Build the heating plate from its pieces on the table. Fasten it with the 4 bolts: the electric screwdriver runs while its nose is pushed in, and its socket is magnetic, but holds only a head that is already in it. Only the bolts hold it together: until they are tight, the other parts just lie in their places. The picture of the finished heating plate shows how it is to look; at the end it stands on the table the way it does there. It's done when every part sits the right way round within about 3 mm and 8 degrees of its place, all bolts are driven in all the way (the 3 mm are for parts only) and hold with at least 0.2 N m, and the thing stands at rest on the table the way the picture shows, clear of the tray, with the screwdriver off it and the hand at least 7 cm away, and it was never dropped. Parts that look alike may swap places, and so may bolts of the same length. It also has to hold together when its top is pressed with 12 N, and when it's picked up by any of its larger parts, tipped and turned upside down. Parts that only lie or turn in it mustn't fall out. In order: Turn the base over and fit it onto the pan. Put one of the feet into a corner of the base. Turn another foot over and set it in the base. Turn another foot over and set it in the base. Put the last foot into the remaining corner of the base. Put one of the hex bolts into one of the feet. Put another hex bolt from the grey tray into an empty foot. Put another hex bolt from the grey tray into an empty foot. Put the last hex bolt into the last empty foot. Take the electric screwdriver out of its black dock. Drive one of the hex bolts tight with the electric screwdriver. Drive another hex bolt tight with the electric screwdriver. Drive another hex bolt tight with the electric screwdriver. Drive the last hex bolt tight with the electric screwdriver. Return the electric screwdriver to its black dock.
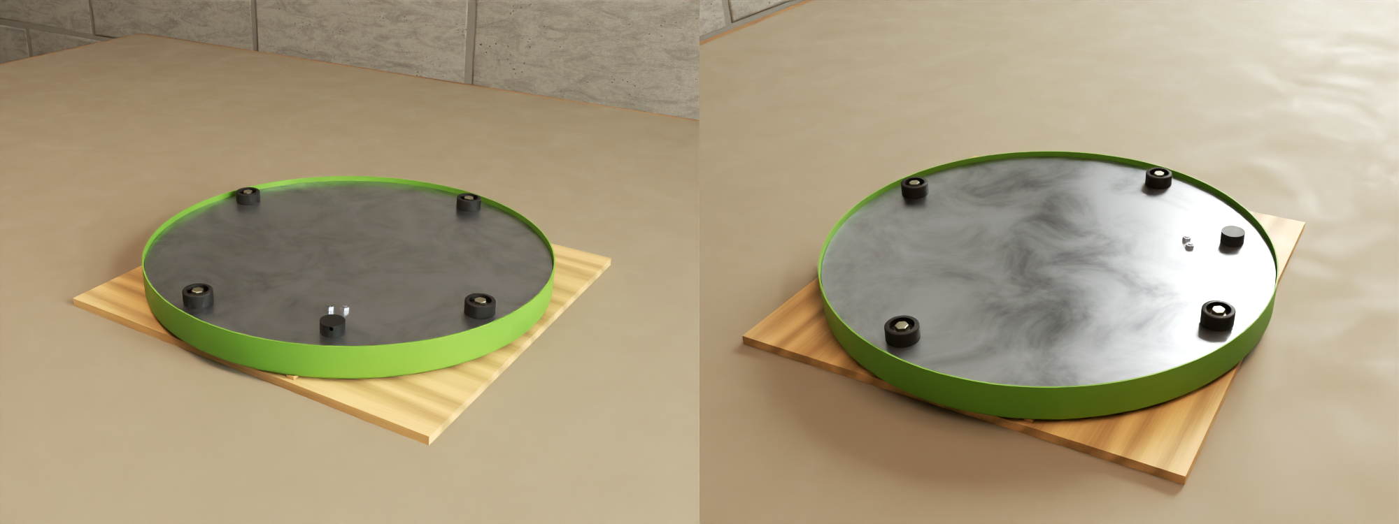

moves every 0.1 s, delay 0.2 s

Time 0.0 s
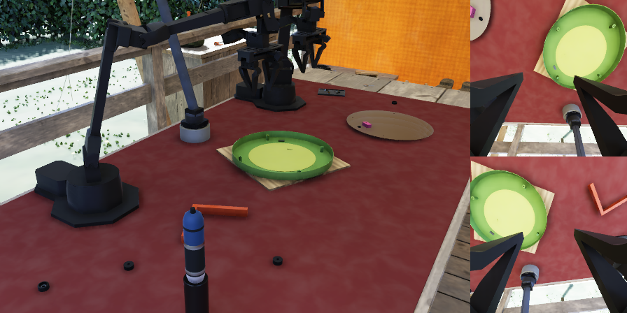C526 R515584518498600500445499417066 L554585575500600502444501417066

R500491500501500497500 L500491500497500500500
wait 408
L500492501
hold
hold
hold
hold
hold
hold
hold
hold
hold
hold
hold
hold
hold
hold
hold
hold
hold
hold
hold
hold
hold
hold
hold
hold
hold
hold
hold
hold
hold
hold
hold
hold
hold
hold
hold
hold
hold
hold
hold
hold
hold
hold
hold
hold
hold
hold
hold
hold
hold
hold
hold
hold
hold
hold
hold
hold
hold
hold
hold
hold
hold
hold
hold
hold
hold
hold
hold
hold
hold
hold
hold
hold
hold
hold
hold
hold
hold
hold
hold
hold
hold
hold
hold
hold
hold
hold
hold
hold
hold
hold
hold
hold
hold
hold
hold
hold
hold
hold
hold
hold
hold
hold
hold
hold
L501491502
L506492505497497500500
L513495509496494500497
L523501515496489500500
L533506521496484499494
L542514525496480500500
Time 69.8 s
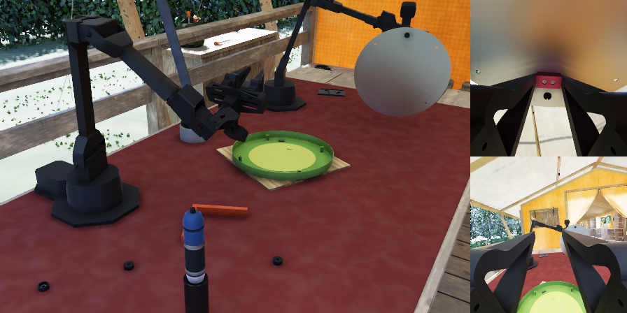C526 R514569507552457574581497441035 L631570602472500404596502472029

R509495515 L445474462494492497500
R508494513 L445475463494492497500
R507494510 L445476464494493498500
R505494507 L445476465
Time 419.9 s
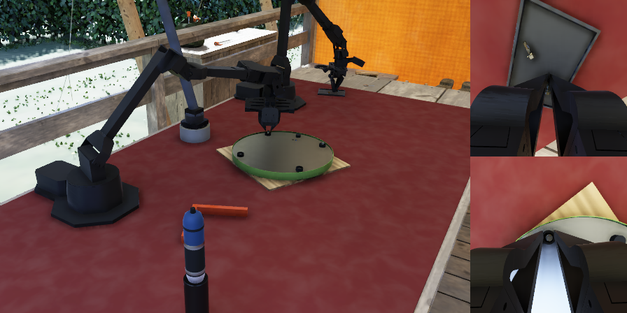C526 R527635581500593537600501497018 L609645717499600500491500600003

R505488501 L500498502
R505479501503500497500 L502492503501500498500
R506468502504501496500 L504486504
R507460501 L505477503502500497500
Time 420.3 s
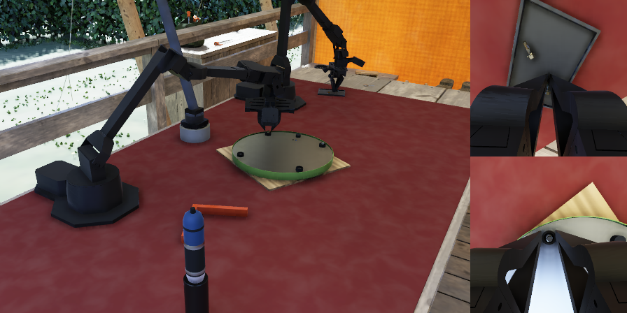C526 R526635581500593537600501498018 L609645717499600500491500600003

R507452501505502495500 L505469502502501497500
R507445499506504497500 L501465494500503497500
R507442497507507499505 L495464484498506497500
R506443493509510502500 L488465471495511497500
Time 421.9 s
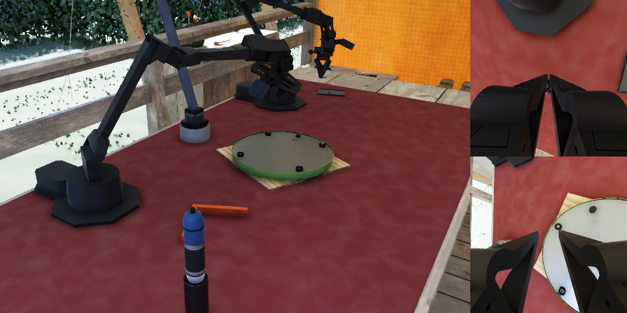C526 R528602570496577563580541455027 L582617671492595471548530582003

R499459491511515506500 L465484441487522500500
R499469498509512505500 L465484441487522499500
R499480504507509504500 L466484441487522499500
R498491511505506503500 L467484440487522498500
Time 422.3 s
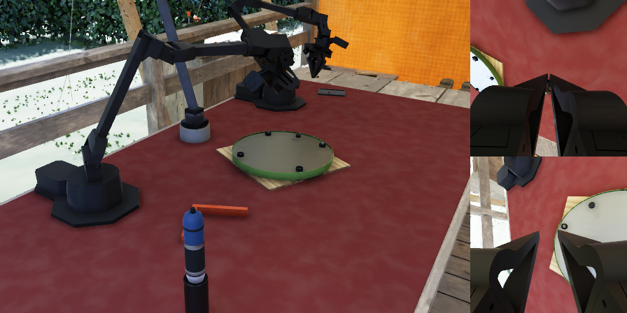C526 R528595567499571570566553448024 L572612653484591462566539564003

R497498515 L467484439486522499500
R497500517503502500500 L467484438486522498500
R496501516 L467483437486522498500
R498500512502500500500 L466485437486523498500
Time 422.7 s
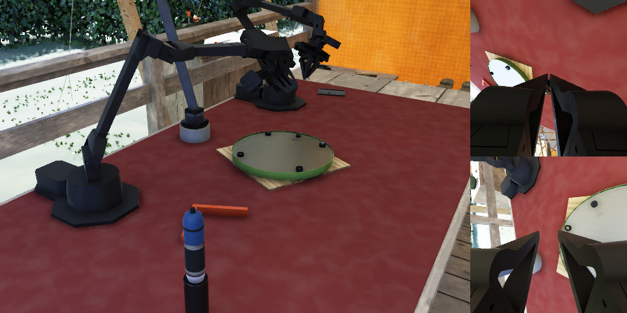C526 R528596570500569573562557446024 L561609635474586456579546541003

R499498508 L466486437485523499500
L465488436485522499500
L465490436485522500500
L464490435486522500500
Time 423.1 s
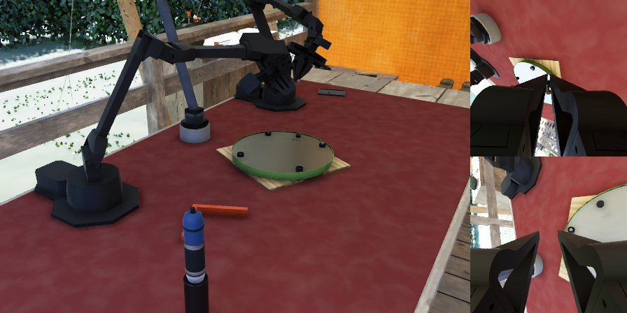C526 R528599572499569573561558446024 L550606617463580453586548513003

L464491436486521500500
L464491436486521500500
L465492438486521500500
L467493442486519500500
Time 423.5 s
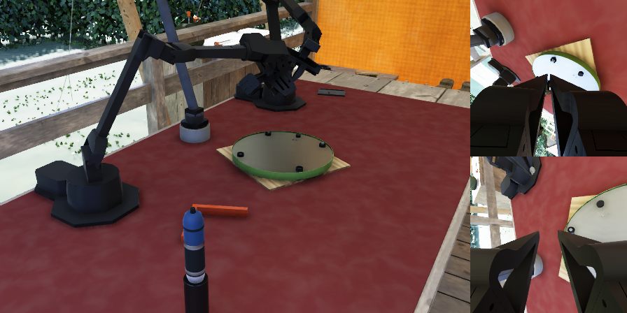C526 R528599572499569573561558446024 L538606599451574453586548486003

L471494448487517500500
L476494458490513500500
L482494468492510500500
L489493479
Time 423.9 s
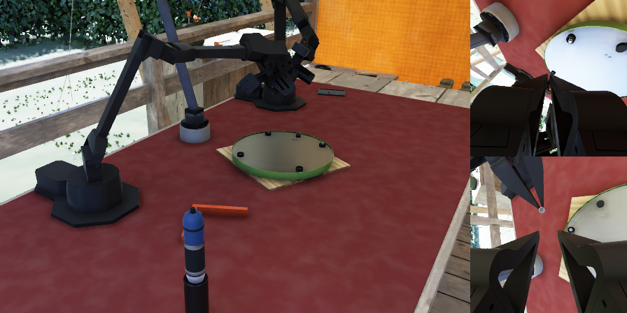C526 R528599572499569573561558446024 L529606583442569456581545464003

L494492487
hold
hold
hold
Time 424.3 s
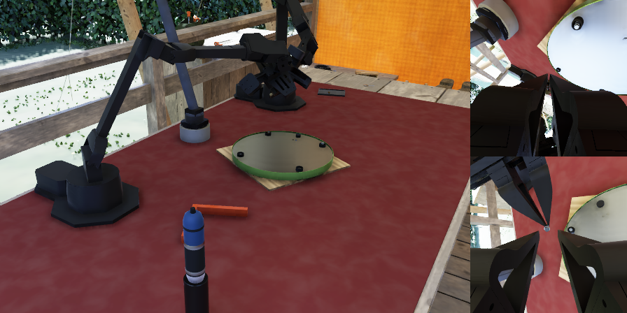C526 R528599572499569573561558446024 L527607579440568457580544459003

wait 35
R499491504
R499492505
R499494507
R499497510
R498499512
R498500512
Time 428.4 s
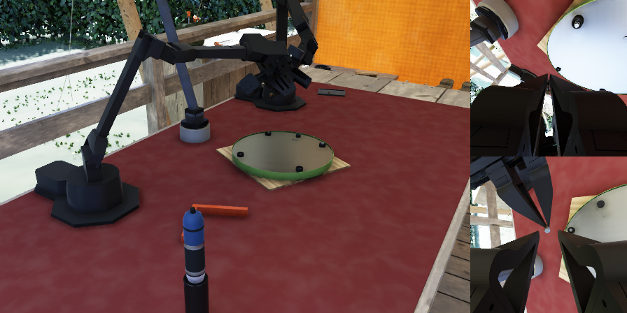C526 R528599573500569573561558446024 L527607579440567457580544459003

R498499511
R499499510
hold
R499496507
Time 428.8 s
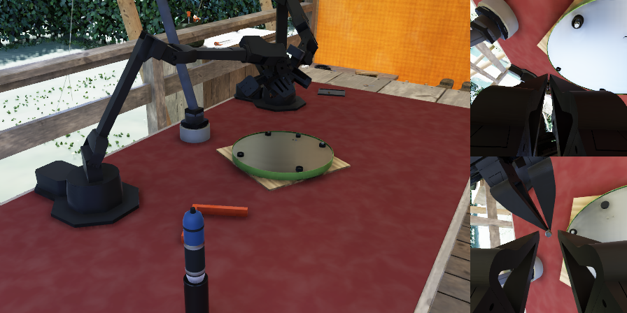C526 R528602576500569573561558446024 L527607579440567457580544459003

hold
hold
hold
hold
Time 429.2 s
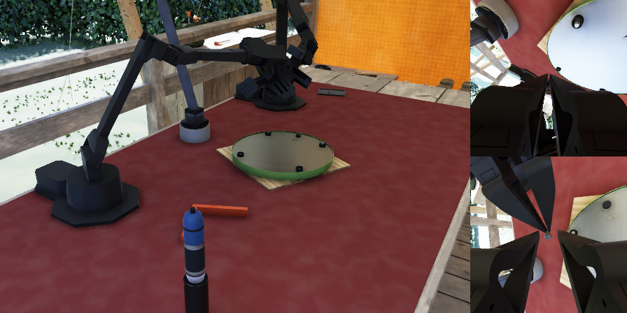C526 R528603576499569573561558446024 L527607579440567457580544459003

hold
hold
R499492504502500498476
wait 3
R499491502
hold
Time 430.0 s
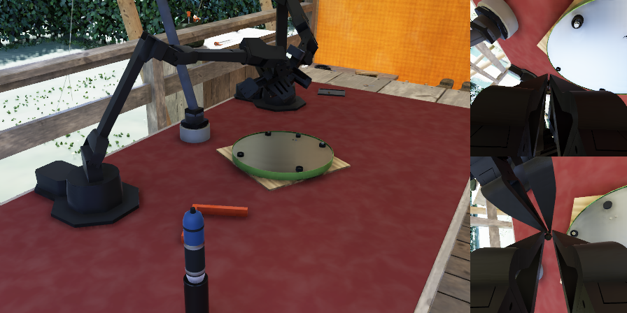C526 R528603577500568573561558446008 L527607579440568457580544459003

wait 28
R499491502501499498514
R499491502501499498506
hold
hold
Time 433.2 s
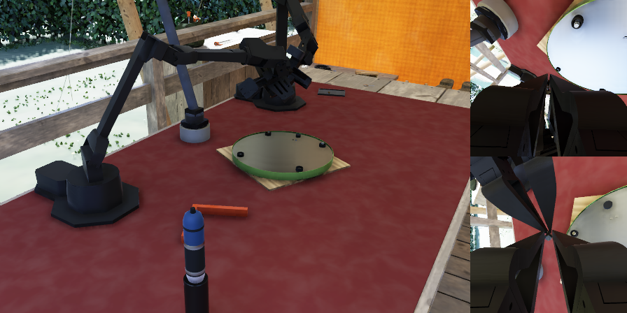C526 R528603577499568573561558446014 L527607579440567457580544459003

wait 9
R500490502
hold
R501489501
R502488500
R503487500
R505486499
R506485498
hold
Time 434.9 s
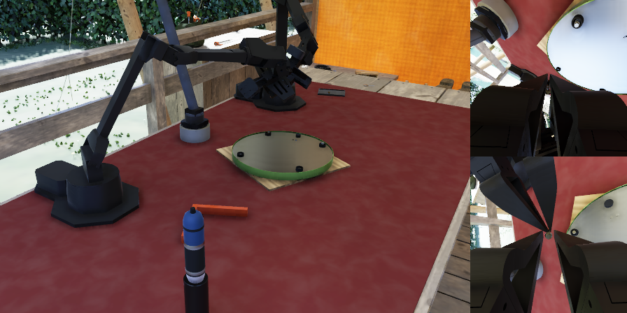C526 R527603577498569573561558446014 L527607579440567457580544459003

hold
R505488498
R504488499
R504488499502501498486
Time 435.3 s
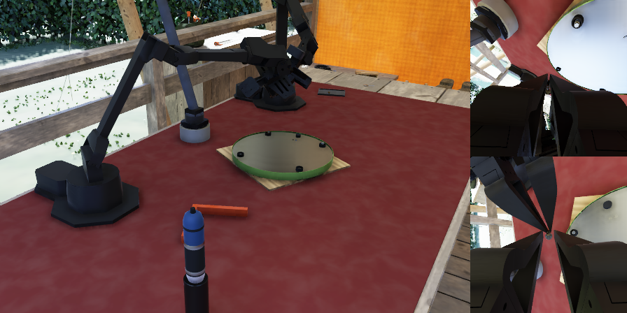C526 R528602576498569573561558446014 L527607579440567457580544459003

hold
hold
hold
hold
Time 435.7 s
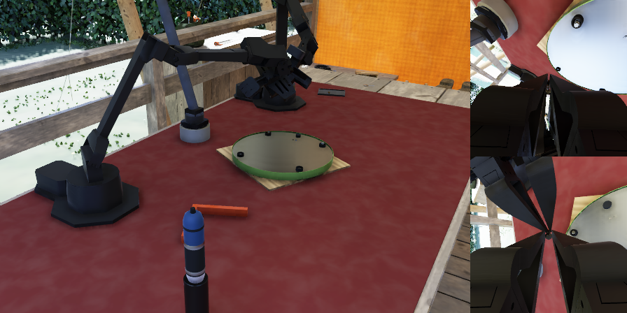C526 R528602576498568573561558447008 L527607579440567457580544459003

hold
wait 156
L497491497497501501514
L497491497497501501511
hold
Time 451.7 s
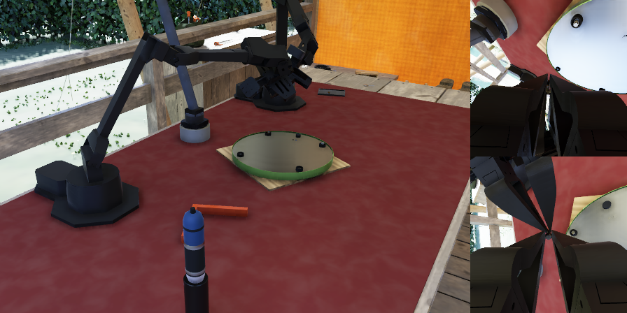C526 R528602576498568573561559447008 L527607579440567457580544459004

hold
R503485499 L500491498498500500500
R502477498502501496500 L504488499
R501473495 L508483501497499499500
R501471492 L513478504
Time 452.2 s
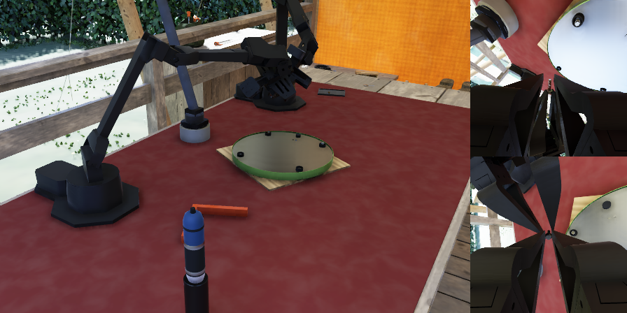C526 R528602576498569573561559446008 L526606579440567457579544458014

R501471487501503497500 L518474508495500498500
R502472483500506498500 L519477514495504498500
R503476480498510500500 L520482520494509497504
R504481477496514502500 L521489526493513496500
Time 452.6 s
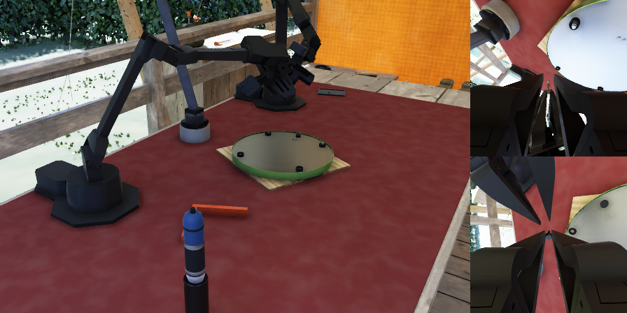C526 R528600574499569572559559445008 L530603582440568457579543457014

R506484475495518503500 L521494531492516495500
R507486473494520504500 L521498534492519495500
R507488472494521505500 L520500535492521494500
R508488471493521505500 L520500535491521494500
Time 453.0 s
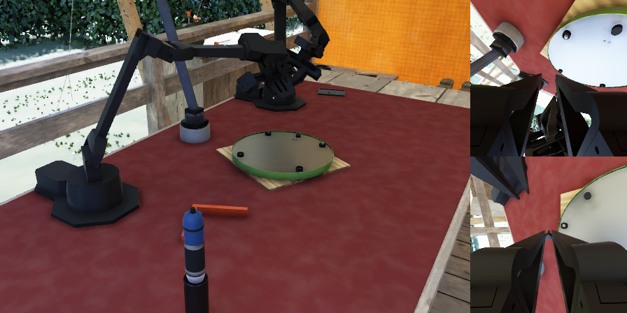C526 R529601567505574567544558432008 L537603590436568464572536441018

R508489471493521505500 L519501536491521494500
R508489470493521505500 L519501536491521494500
R508489471493521505500 L519502536491522493500
R509488471493521504500 L520502536491522493500
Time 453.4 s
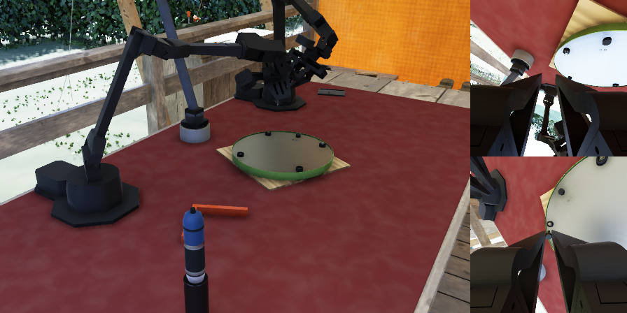C526 R532604559511581557521555419008 L543605601433569474558527423018

R510489472492521504500 L520502536492522493504
R510492472492521505500 L520503536492522493500
R510493472492521506500 L520503535492522493500
R512494472492521506500 L519503535492522493500
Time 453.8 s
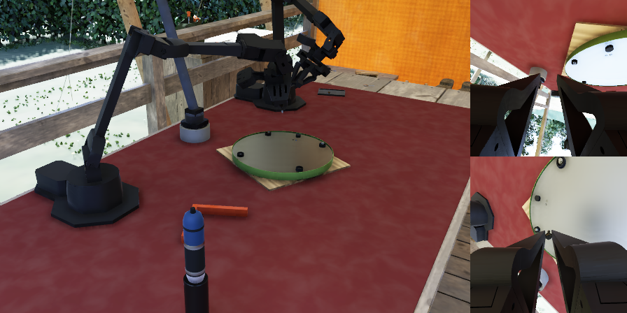C526 R534607550515588546496547412008 L549607612433572485538516409022

R512497472492521506500 L519503536492521494500
R512500472492521507500 L519504536492521494500
R512500472492521507500 L520504536492521493500
R511499472492521507500 L520504536492521493500
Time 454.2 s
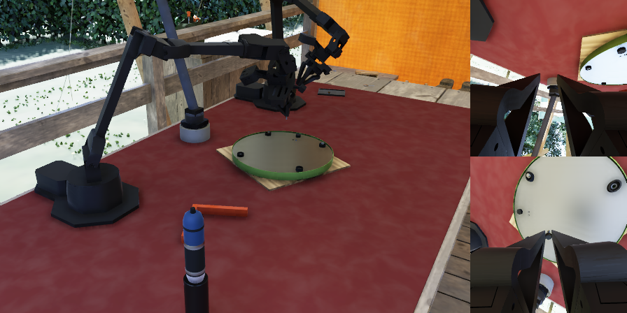C526 R536609542515593534471537412008 L555609623435576495515506401022

R511499472492521506500 L520504536492522493500
R512498471491521506500 L519505536492522493500
R512499471491521507500 L519505536492522493500
R512499471491520507500 L519505536492521493500
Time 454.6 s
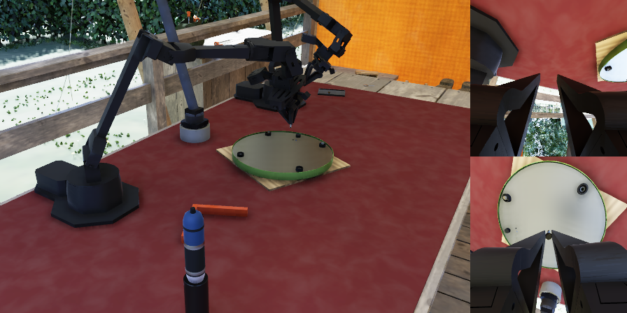C526 R538612534511597521448524418008 L561612634440580504490497401022

R511500472492520506500 L520505536492521493504
R511502473493518505500 L520505536492521493500
R510506476494516504500 L520505535492521493500
R509511479495512503500 L520505535492521492500
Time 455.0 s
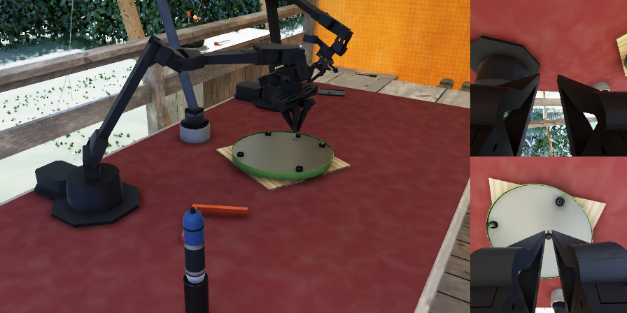C526 R540615526505599510430510430008 L567614645447584510466490407026

R507515484497509502500 L520506535492521492500
R506517488498506501500 L520506535492521492500
R505516491 L520507535493521492500
R503514493 L520507536493521492500
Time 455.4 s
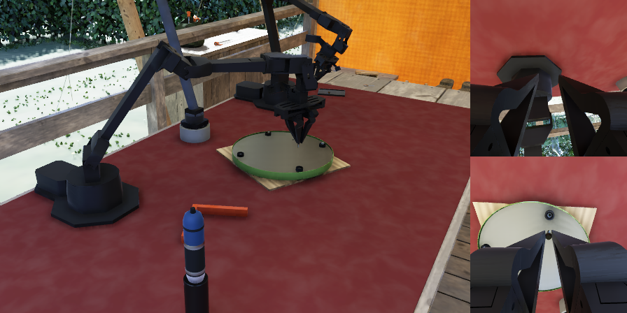C526 R542621520500600505422503437008 L573617656456588515443485419026

R503508495 L520506536493521492500
R503503496 L520506537493521493500
L520505536493521493500
L520505536492521493500
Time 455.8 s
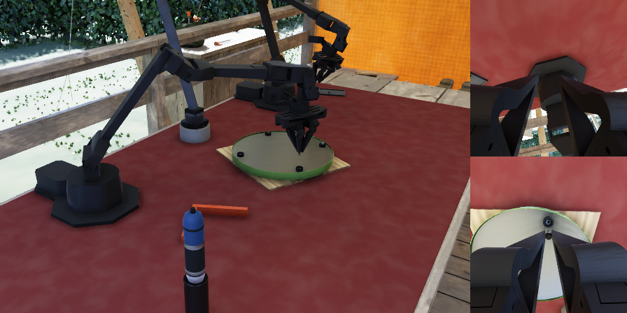C526 R542626519500600504421502438008 L579619667466592517424483437026

L520505536492521492500
L520506537492521492500
L520506537493521492500
L520506537493521492500
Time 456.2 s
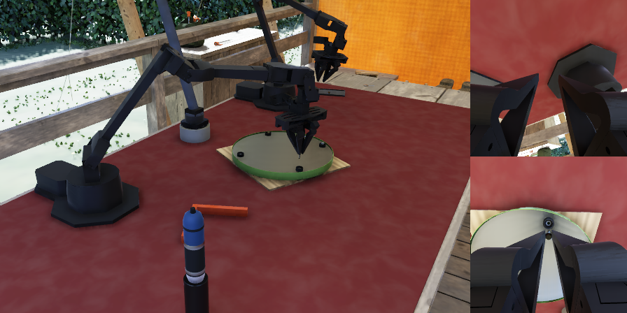C526 R543627519500600504421502439008 L585621678476596515410484459026

L519506536493521492500
L519506536493521492500
L520506536493520492500
L522505536493520492500
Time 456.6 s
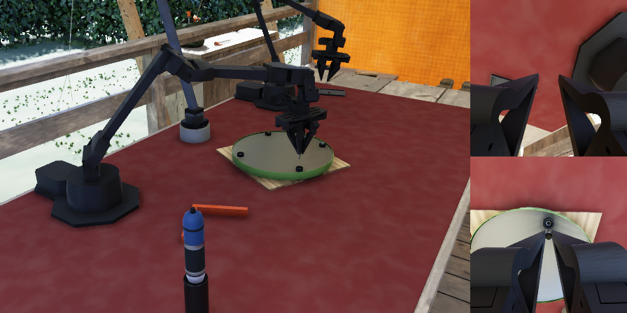C526 R543627519500600504421502439008 L591624689486598512402488485026

L523505536492520492500
L524505535493519492500
L522507533494517492500
L518512529495514493500
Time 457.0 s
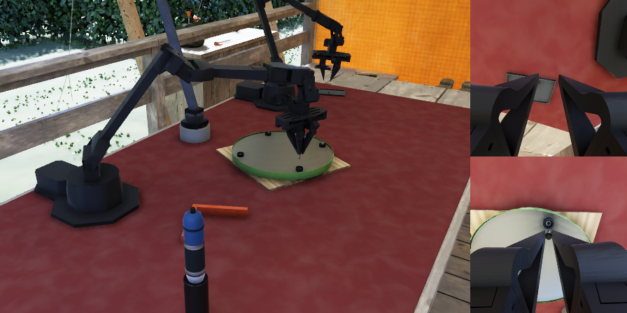C526 R543627519500600504421502439008 L597627699494600505401494510026

L513517523496510495500
L508521517497506497500
L504522511
L500521506
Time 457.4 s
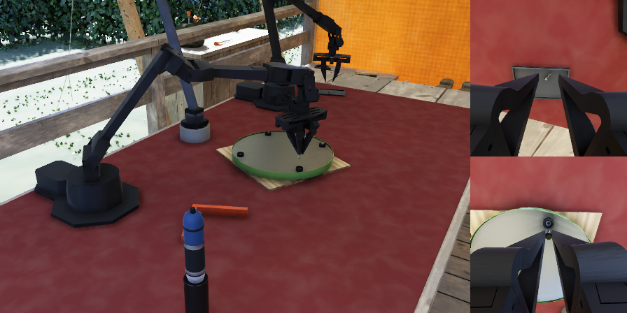C526 R542627519500600504421502439008 L600632707499600500403499524026

L499517504
L499512503
hold
hold
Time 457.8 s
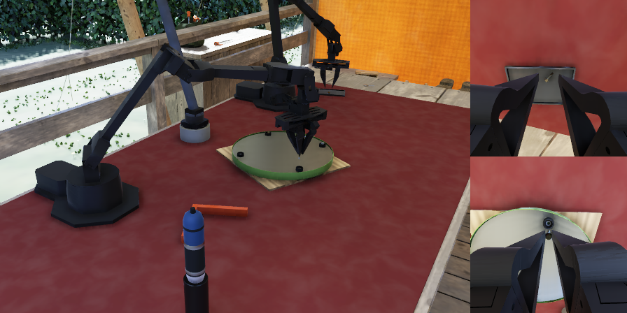C526 R542627519500600504421502439008 L600638708500600500403500525026

hold
R502494498
hold
hold
R502494498
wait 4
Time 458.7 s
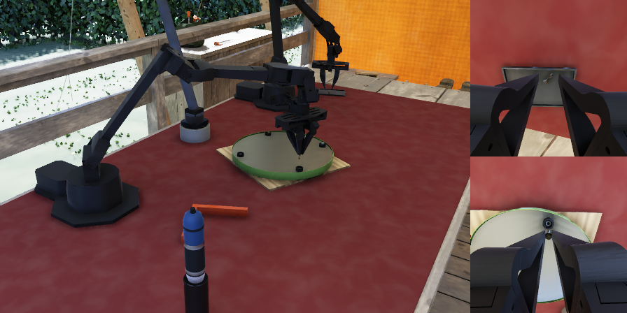C526 R542627519499600504421502439008 L600639708499600500403500525026

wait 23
L501499501
hold
hold
hold
hold
hold
hold
hold
hold
hold
hold
L501499501500500499488
R502495498 L501501501
R503497498 L500503502
R503500498 L499506502
R503503498 L499509502
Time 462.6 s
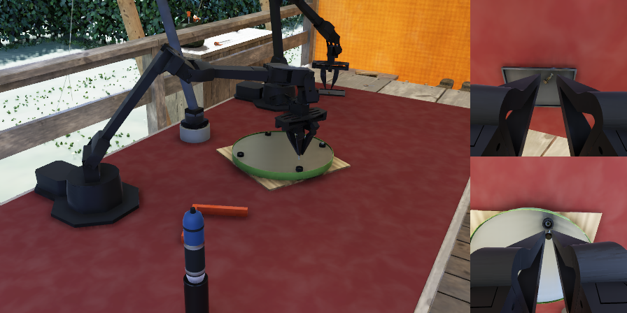C526 R542627519499600504421502439008 L600639708500600500403500525014

R503505498 L499510502
R503504497 L499511502
R503502497 L499509503
R503499497 L499508503
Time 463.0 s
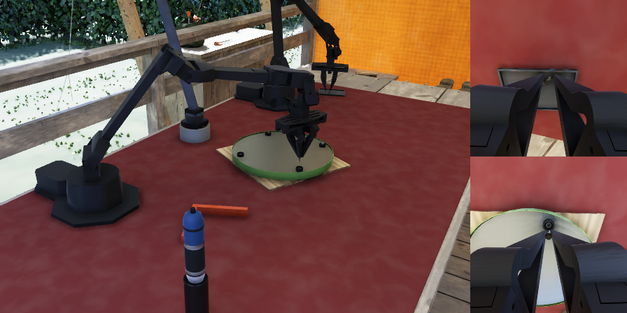C526 R543630519500600504421502439008 L600642709500600500403500525014

hold
L500503502
hold
L500501501
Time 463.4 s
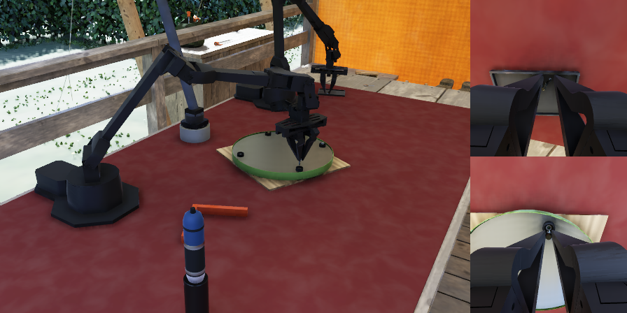C526 R543631519500600504421502439008 L599645709500600500403500525014

L500500501500499500486
hold
hold
hold
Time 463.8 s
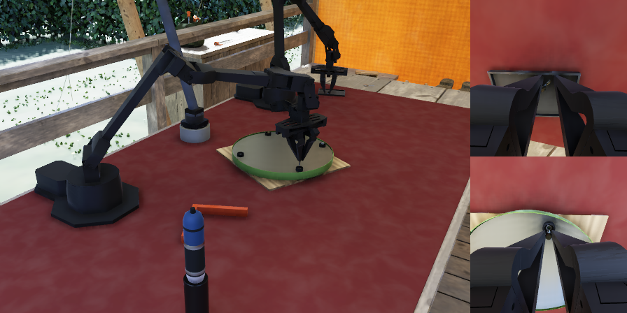C526 R543631519500600504421502439008 L599645709499600500403499525006

hold
hold
hold
hold
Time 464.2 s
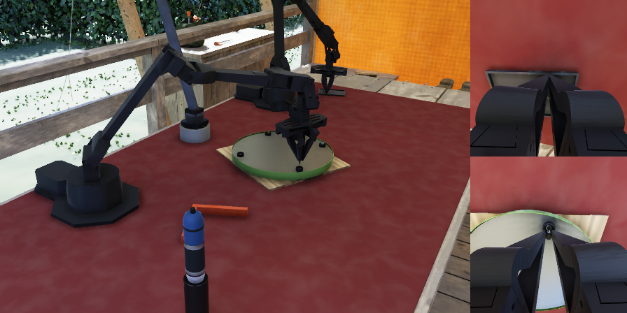C526 R543631519500600504421502439008 L599645709499600500403499525000

hold
hold
hold
hold
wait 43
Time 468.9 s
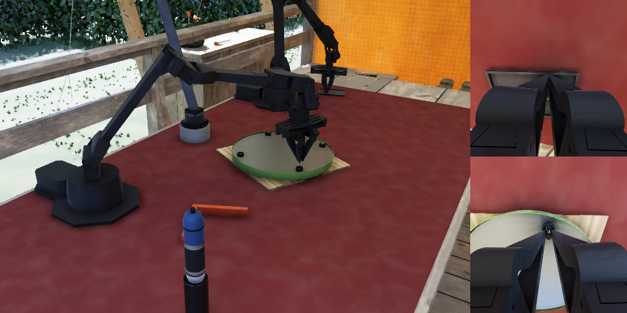C526 R543632519499600504421502439008 L599645709499600500403499525000

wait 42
R503493499
R503494499
R504495499
R504497498
R504498498
R504497498
R504497498
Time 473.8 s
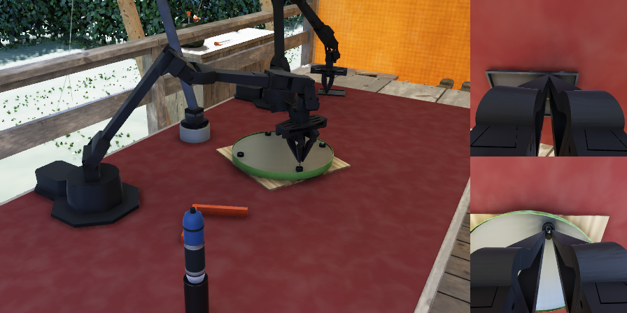C526 R543633519499600504421502439008 L599645709499600500403499525000

R504497498
hold
R504496498
hold
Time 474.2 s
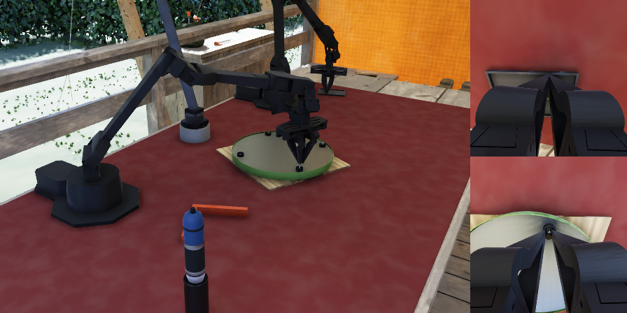C526 R543634519499600504421502439008 L599645709499600500403499525000

hold
hold
R504494498
hold
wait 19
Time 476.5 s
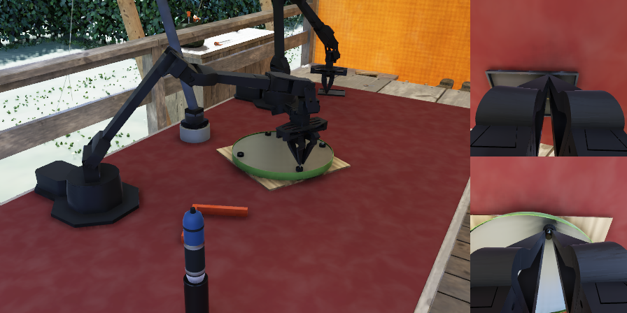C526 R543634519499600504421502439008 L599645709499600500403499525000

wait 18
R505493498
R505490498
R506485498501500496500
R506477498501500495500
R506471500501500494500
R505467503501499494500
R504463506
R503461508
R502463510
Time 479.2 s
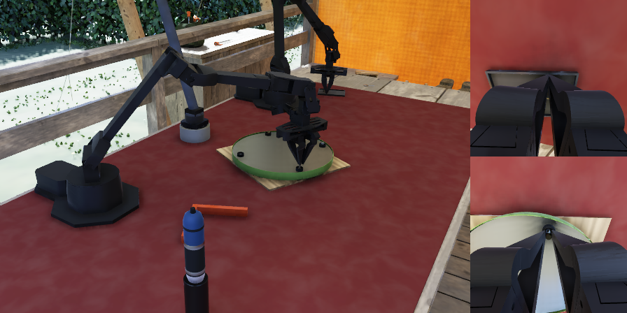C526 R543633518499600504421502439008 L599645709499600500403499525000

R503466509502500494500
R503475505501500495500
R503489499501501497500
R503497495500501498500
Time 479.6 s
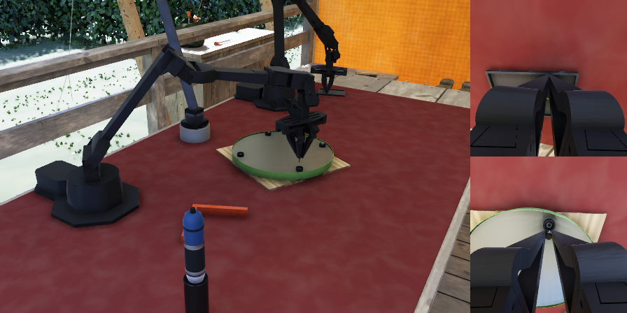C526 R543629520499600504421502438008 L599645709499600500403499525000

R503501494
R503502493
R503501494
hold
